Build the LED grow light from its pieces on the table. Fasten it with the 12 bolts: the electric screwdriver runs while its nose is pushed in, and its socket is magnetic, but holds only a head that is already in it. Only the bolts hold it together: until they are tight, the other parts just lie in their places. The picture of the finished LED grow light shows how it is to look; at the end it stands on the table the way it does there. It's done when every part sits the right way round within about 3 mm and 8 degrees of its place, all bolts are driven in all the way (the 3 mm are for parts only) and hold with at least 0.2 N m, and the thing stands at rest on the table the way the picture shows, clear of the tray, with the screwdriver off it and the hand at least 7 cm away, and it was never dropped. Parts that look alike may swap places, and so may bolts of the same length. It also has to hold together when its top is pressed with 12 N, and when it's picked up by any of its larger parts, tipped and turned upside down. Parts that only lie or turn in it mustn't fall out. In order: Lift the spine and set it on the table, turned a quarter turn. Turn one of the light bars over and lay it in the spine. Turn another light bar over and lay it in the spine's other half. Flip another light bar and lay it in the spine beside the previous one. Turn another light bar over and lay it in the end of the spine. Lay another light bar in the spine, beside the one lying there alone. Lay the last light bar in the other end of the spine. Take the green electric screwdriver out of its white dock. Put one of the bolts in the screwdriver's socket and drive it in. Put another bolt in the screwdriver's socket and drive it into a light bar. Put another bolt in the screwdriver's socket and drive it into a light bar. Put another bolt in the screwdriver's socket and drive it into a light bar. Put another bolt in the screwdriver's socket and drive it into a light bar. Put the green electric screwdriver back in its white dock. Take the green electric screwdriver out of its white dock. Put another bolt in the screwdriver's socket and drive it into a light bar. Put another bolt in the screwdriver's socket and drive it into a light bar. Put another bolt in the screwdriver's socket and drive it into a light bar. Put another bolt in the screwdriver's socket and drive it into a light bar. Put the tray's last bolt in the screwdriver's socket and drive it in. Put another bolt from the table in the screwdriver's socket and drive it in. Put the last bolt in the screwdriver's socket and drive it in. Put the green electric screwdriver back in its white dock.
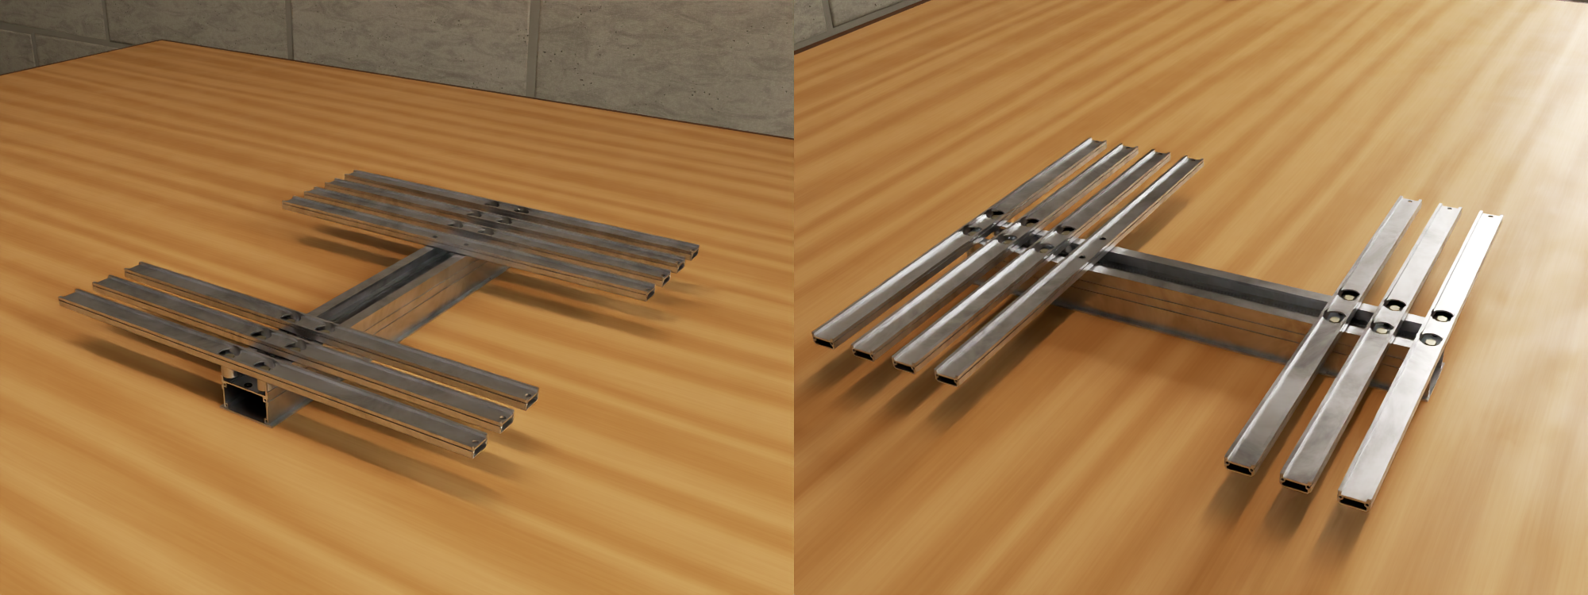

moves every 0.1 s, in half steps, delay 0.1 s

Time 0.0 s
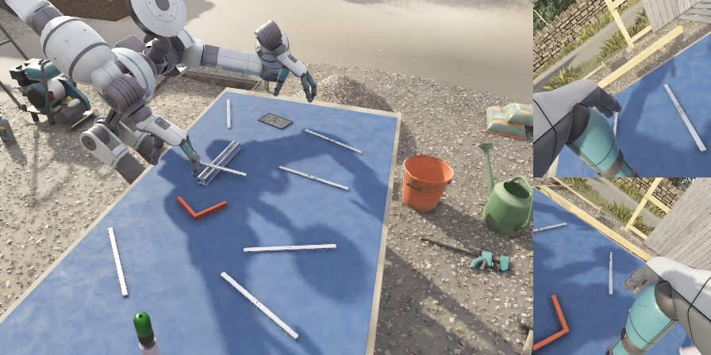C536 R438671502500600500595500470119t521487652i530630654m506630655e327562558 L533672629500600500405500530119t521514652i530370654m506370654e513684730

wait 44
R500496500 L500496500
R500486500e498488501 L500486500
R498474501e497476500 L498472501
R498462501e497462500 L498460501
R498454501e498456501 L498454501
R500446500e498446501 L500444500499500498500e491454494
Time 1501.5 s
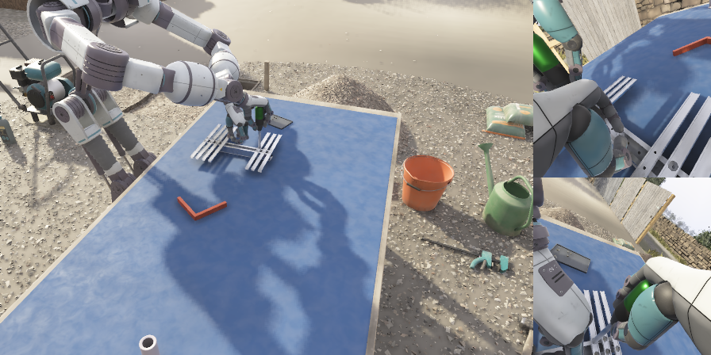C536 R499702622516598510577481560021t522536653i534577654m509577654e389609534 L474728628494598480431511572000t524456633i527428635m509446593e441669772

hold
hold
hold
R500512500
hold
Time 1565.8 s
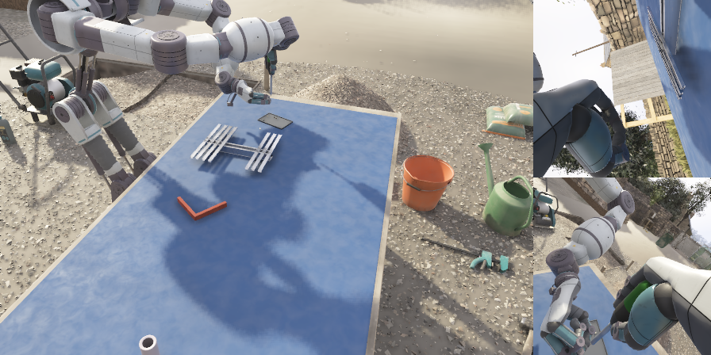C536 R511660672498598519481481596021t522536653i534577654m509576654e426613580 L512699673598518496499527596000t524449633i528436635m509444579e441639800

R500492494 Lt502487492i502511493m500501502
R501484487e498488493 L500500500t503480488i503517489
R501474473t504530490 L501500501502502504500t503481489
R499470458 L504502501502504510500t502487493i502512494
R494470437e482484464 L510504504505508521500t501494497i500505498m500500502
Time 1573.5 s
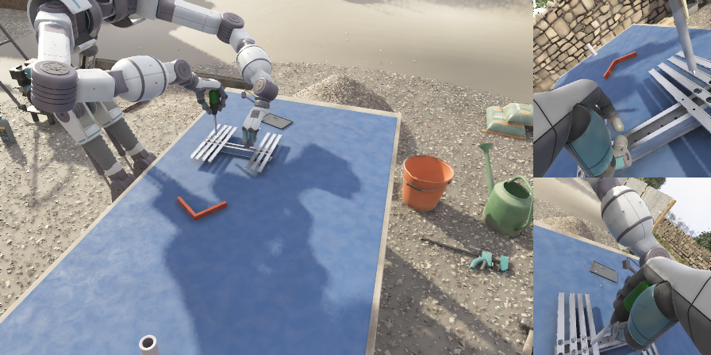C536 R452688630516598511577481560021t522535653i534577655m509576654e357617517 L489729621496599487529513595000t524456633i527427635m509446593e461643750

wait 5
R499500499
R499504499
R500510500
R499512501
R499512501
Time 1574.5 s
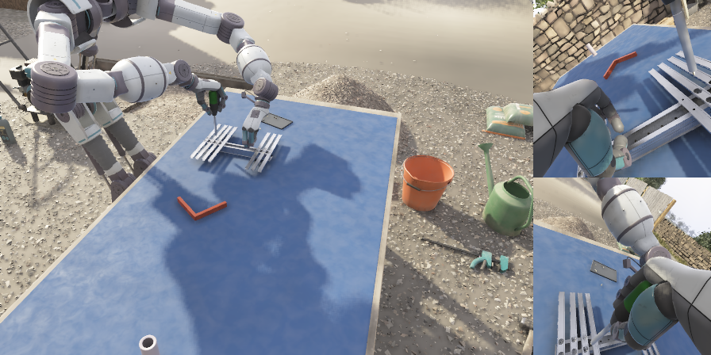C536 R452690630516598511577481560021t522535653i534577655m509576654e357618517 L489729621496599487529513595000t524456633i527427635m509446593e461643750

R497510500
R500510500
R500510500
R500510500
R497510500499500499500
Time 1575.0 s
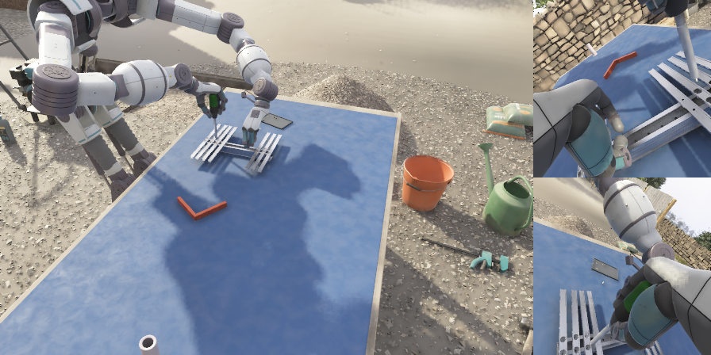C536 R452693630516598511577481560021t522535653i534577655m509576654e357620517 L489729621496599487529513595000t524456633i527427635m509446593e461643750

R497510500
R499510501
R500510500
R500510500
R500510500
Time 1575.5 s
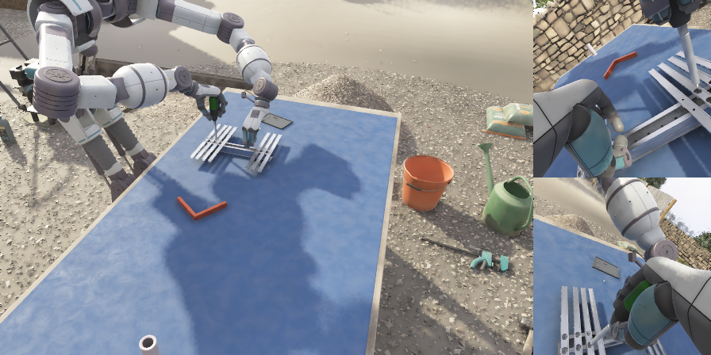C536 R452696630517598510577481560021t522535653i534577655m509576654e357622518 L489729621496599487529513595000t524456633i527427635m509446593e461643750

R500508500
R500508500
R500506500
Re503496500
R500500500
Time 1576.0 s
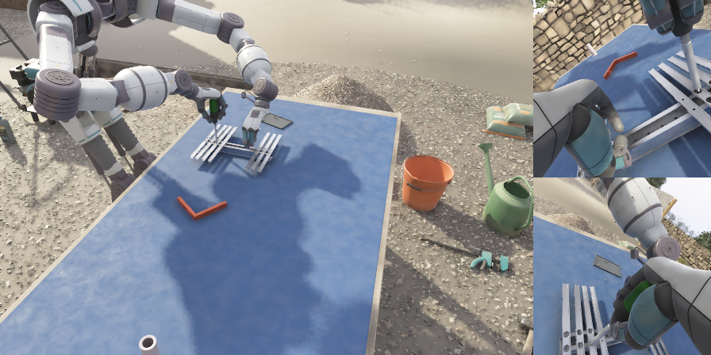C536 R452698630517598510577481560021t522535653i534577655m509576654e357623518 L489729621496599487529513595000t524456633i527427635m509446593e461643750

R500500500
hold
R500500500
R500500500
R500502500
hold
R500498500
hold
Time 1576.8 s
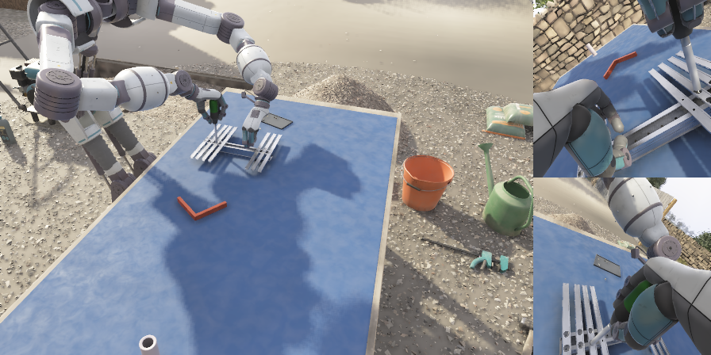C536 R452699630517598510577481560021t522535653i534577655m509576654e358623518 L489729621496599487529513595000t524456633i527427635m509446593e461643750

hold
hold
hold
hold
hold
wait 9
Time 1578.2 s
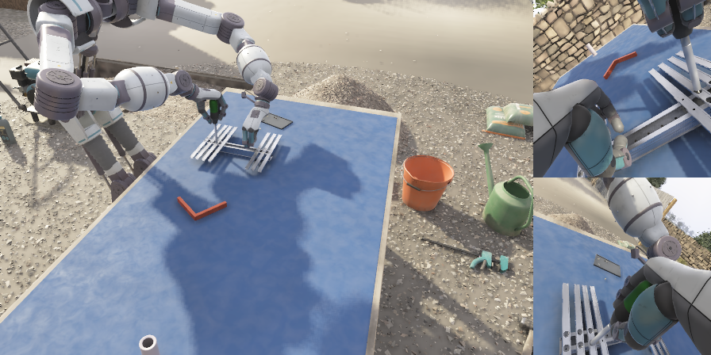C536 R452699630517598510577481560021t522536653i534577655m509576654e358623518 L489729621496599487529513595000t524456633i527427635m509446593e461643750

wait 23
R499500499
R499500499501500499500
hold
R500500500
R501500501
hold
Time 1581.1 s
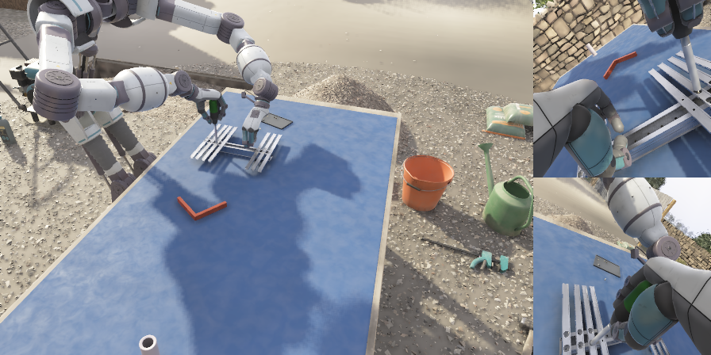C536 R452699630517598511577480560021t522536653i534577655m509576654e357623518 L489729621496599487529513595000t524456633i527427635m509446593e461643750

R501500501
R501498501
hold
R499498499
hold
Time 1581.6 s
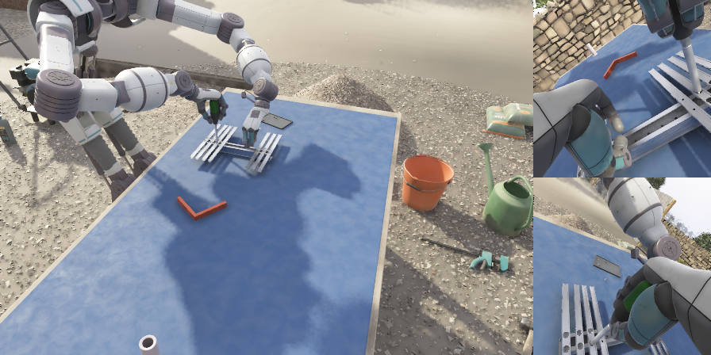C536 R452699630517598511577480560021t522536653i534577655m509576654e357623518 L489729621496599487529513595000t524456633i527427635m509446593e461643750

R499500499
R500500500
hold
R500500500
R500502500
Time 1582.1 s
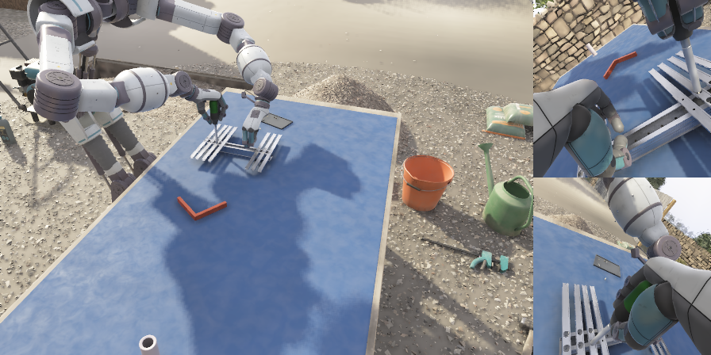C536 R452699630517598511577480560021t522536653i534577655m509576654e357624518 L489729621496599487529513595000t524456633i527427635m509446593e461643750

hold
hold
R500500500
hold
R500502500
hold
R500498500
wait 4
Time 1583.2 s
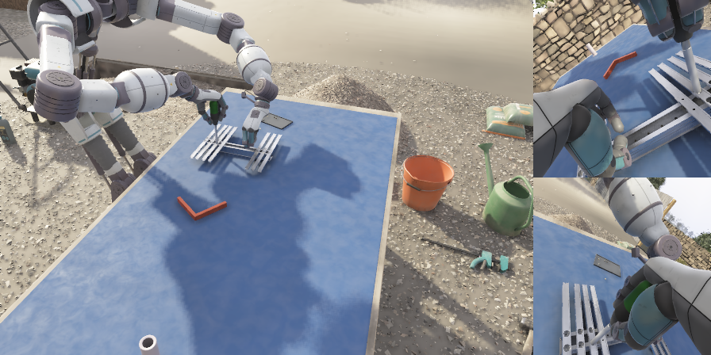C536 R452700630517598511577480560021t522536653i534577655m509576654e357624518 L489729621496599487529513595000t524456633i527427635m509446593e461643750

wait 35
R500500500
R500502500
R500506500
R500508500
R500510500
R500512500
R500512500
R500512500
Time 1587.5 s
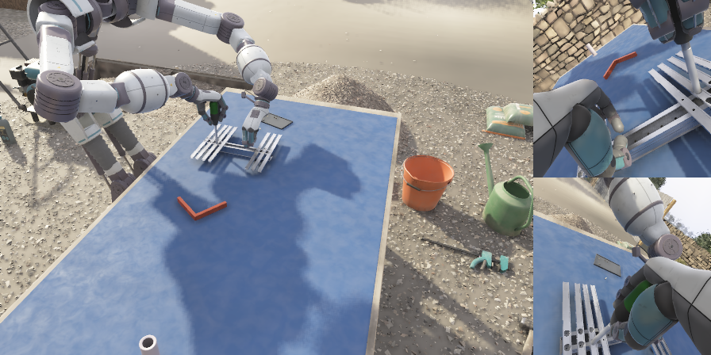C536 R452701630517598511577480560021t522536653i534577655m509576654e357625518 L489729621496599487529513595000t524456633i527427635m509446593e461643750

hold
Rt504529490i496482493
R500510500
hold
R499510499t504530490m499490496
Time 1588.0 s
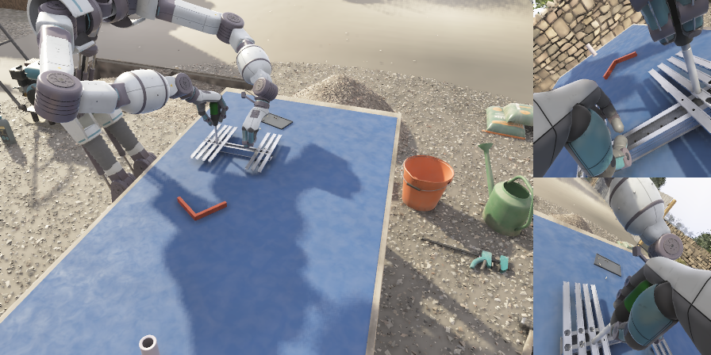C536 R452701630517598511577480560021t522536653i533577654m509576654e357625518 L489729621496599487529513595000t524456633i527427635m509446593e461643750

Rt504531489i497481493
hold
hold
R500506500
R500502500m500489495
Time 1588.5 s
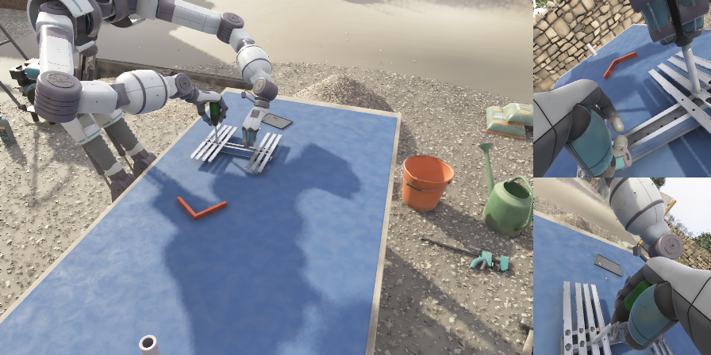C536 R452701630517598511577480560020t521536653i533577654m508576654e357625518 L489729621496599487529513595000t524456633i527427635m509446593e461643750

R501500499
R501498499
hold
R500500500m500490496
hold
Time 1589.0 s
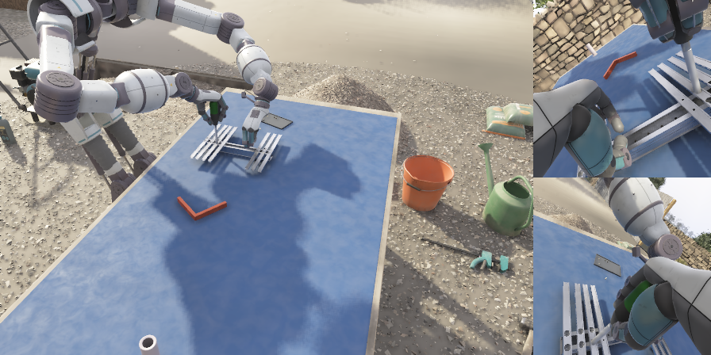C536 R452700630517598511577480560020t521536653i534577654m509576654e357625518 L489729621496599487529513595000t524456633i527427635m509446593e461643750

hold
hold
Rt504530490
hold
hold
Ri497482494
hold
Rt504529490
hold
hold
Rm500491496
hold
hold
hold
Rt504528491
hold
hold
hold
hold
hold
hold
hold
hold
hold
hold
Ri497483494
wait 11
Rt503528491
hold
hold
R500502500
R500504500
R500506500
R500508500
R500510500m499490496
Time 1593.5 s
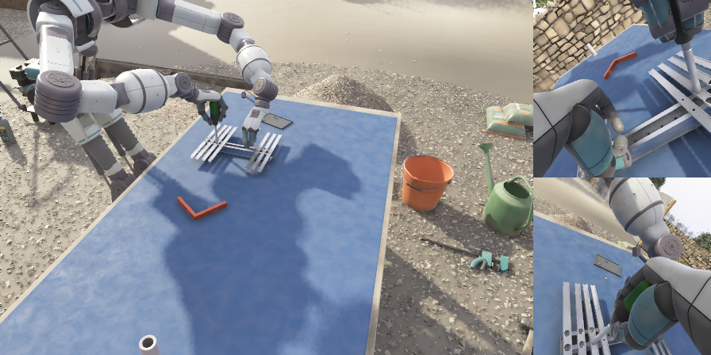C536 R452701630517598511577480560021t521536653i534577655m509577654e357625518 L489729621496599487529513595000t524456633i527427635m509446593e461643750

R500512500
Rt504529490
R501510499i497482494
R501510499
Rt504530490
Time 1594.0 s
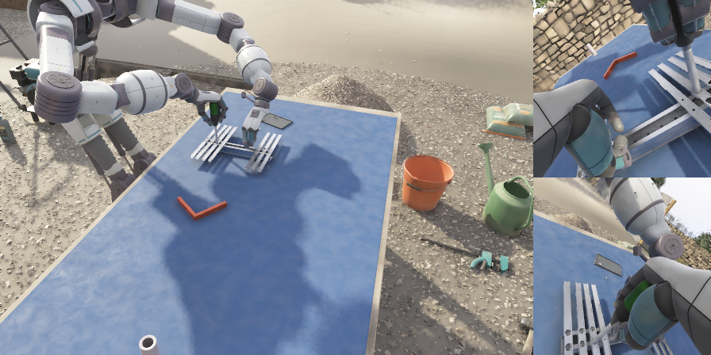C536 R452702630517598511577480560020t521536653i534577655m509577654e357625518 L489729621496599487529513595000t524456633i527427635m509446593e461643750

Ri497482493m500489496
R500510500
hold
hold
hold
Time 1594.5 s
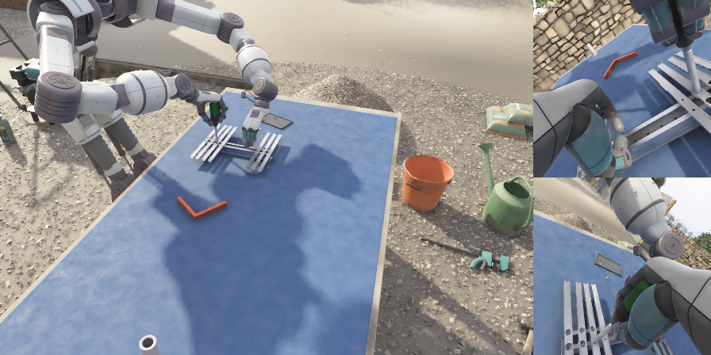C536 R452702630518598511577480560020t521536653i534577654m509577654e357626518 L489729621496599487529513595000t524456633i527427635m509446593e461643750

R501510499i497481493
hold
Rt507530490i497482494m499488495
Rt513530490i497484494m499486494
Rt512529490
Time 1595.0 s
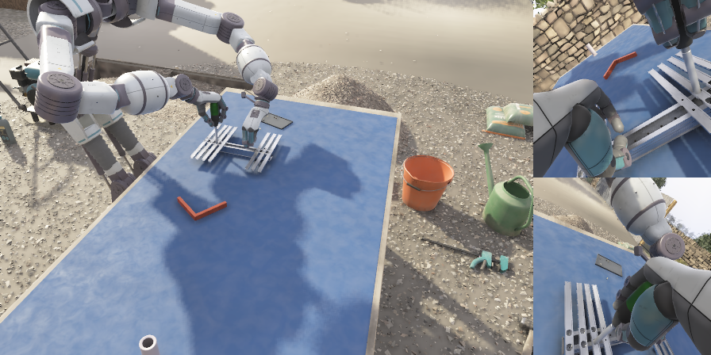C536 R452702630518598511577479561020t518536653i534576654m509578654e357626518 L489729621496599487529513595000t524456633i527427635m509446593e461643750

Rm499488495
Rt508529490
hold
R500510500t507530489i496482493m500488495
hold
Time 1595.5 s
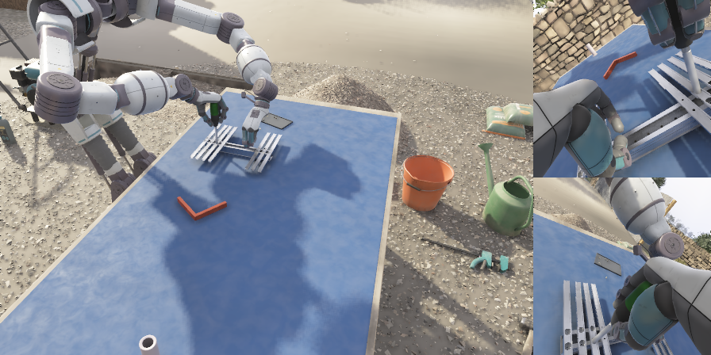C536 R452702630518598510577480560020t520536653i534577654m508577654e357626518 L489729621496599487529513595000t524456633i527427635m509446593e461643750

hold
Rt508531489i497481493m499487495
Rt508532489i497480493
hold
hold
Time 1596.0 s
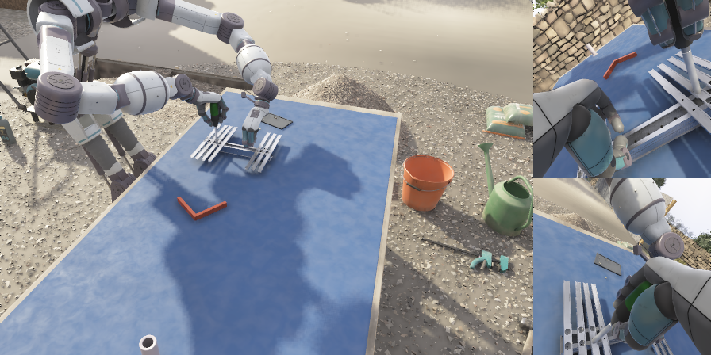C536 R452702630518598510577480560020t521536653i534577654m508577654e357626518 L489729621496599487529513595000t524456633i527427635m509446593e461643750

R499510501t507531489m500488495
Ri496481493
hold
hold
R500510500
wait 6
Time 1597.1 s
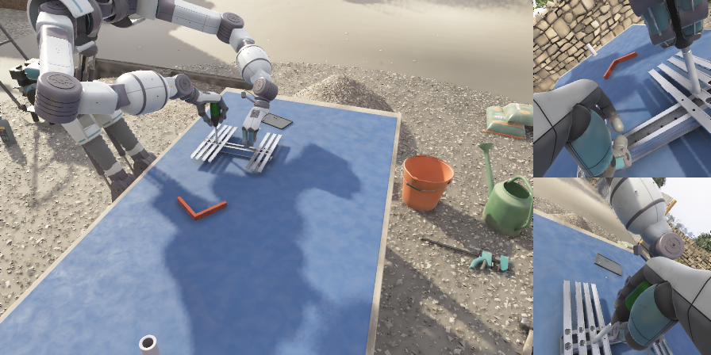C536 R452702630518598510577480560020t521536653i533577654m509577654e357626518 L489729621496599487529513595000t524456633i527427635m509446593e461643750

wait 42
Rm500487494
hold
hold
Rt507531489
hold
L500502494
R500508500 L498504487
R500506500 L495508479
R500504500 L494510475
L494510475
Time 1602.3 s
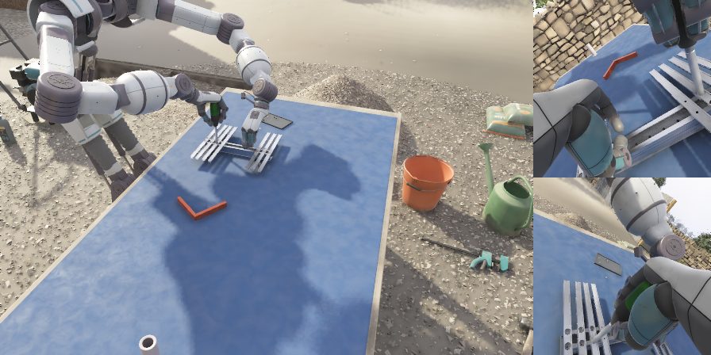C536 R452702630518598510577480560020t521536653i533577654m509577654e357626518 L488730619496599487529513595000t524456633i527427635m509446593e461644747

R499502501 L495510479
R499502501 L497510489
R500502500 L498510496
R500502500 L500510500
R499500501 L500508500
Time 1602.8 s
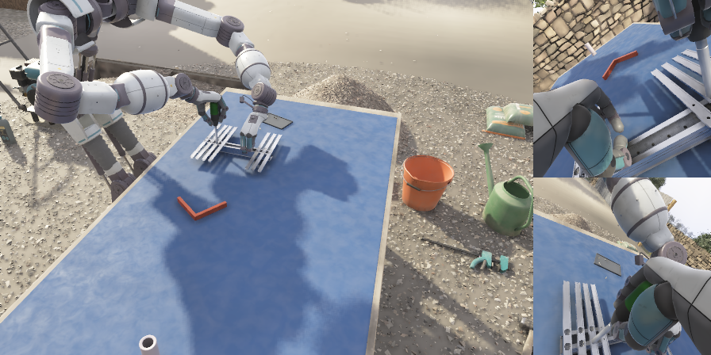C536 R452701630518598510577480560020t521536653i533577654m509577654e357625518 L487732615496599487529513595000t524456633i527427635m509446593e461645744

R499500501 L500508500
R500498500 L500508500
R500500500 L500508500
L500508500t500500502
Lt499501502
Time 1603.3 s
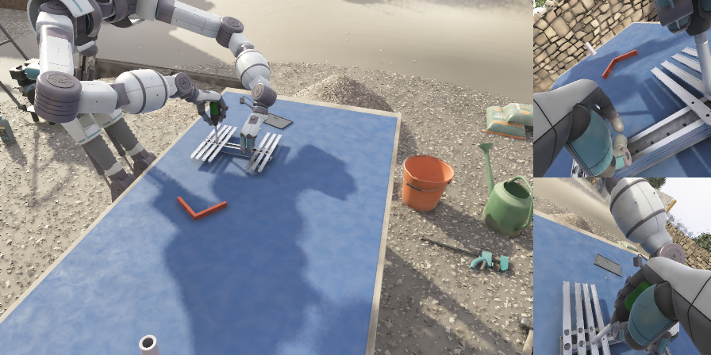C536 R452701630518598510577480560021t521536653i533577654m509577654e357625518 L488732615496599487529513595000t525455632i527427635m509446593e461646744

R500498500
R500496500
R500494500 Lt499502502
R500490500
R500488500
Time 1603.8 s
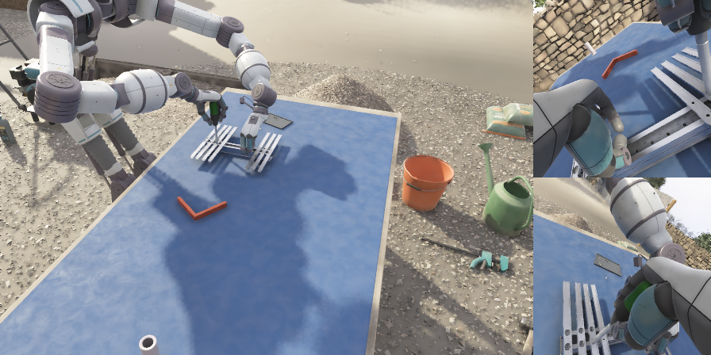C536 R452700630518598510577480560021t522536653i533578654m509576654e357625518 L488732615496599487529513595000t524455632i527427635m509446593e461646744

R500482500t506531489m499488495 L499506499t499503503
R500484500 L499502499
R501476499 L500496500e501494501
R501468499t504530489m500489495 L501492501
R500454500e501468496 L500490503
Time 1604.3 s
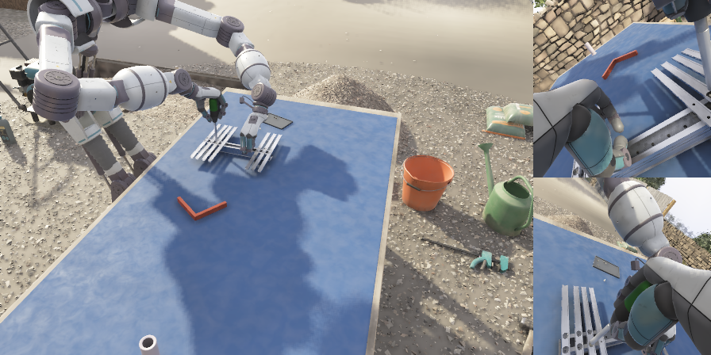C536 R452694630518598511577480560020t523536653i533578654m508576654e356622517 L488731615496599487529513595000t524457635i527427635m509446593e461644744

R499446501 L499488504t500500499
R500436500 L502480510t501499498
R501432499 L505470515
R503432500 L505468524501494501500e505470527
R510432501501498501500t503530490 L507468531504486504500t500501500i500498500
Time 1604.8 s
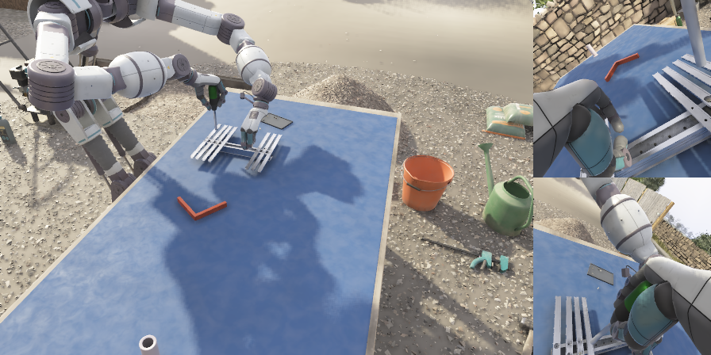C536 R452680630518598511577479560020t523536653i533578654m508576654e356613516 L488726618496599487528513595000t524456633i527427635m509446593e462641748

R525438496500494500500e514452502 L510474539509474505500
R542446493500492500500 L511484546513464507500
R563456488499490501500i498481494 L509496555516454509500t500501500e507432539
R582460486500486500500t503530490 L510500559519448509500
R593464483500484500500m500490496 L510508562519444509500
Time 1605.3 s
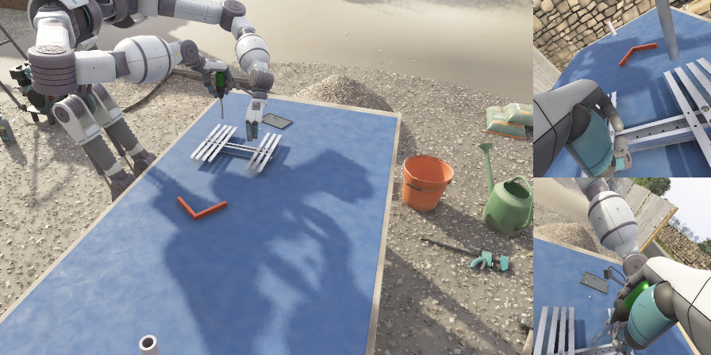C536 R465666628517598512572480566020t522536653i534577655m508576654e363602518 L491722631493600497495502600001t524458633i527426635m509446593e464625758

R594472482500484500500t503528491i497483494 L510512559520442511500
R597468481500484500500m500491496 L510508559520442511500
R596470483500484500500t503527491 L510506559522440509500e500452511
R584474483500486500500t503526492i497484494 L510510562522440509500
R570476487500490497500 L513506562522440509500
